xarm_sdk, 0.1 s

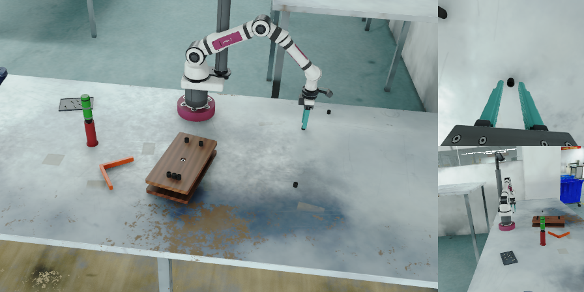R 63 480 33, 0 0 -100, 100 2 0, 30. Camera 1758 244 1191, -79 -6 -62, -11 99 4
arm.set_servo_cartesian([62.9, 480.0, 32.6, -179.9, -0.1, 91.2])
arm.set_gripper_position(323)

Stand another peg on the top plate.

arm.set_servo_cartesian([62.8, 480.0, 20.1, -179.9, -0.2, 91.3])
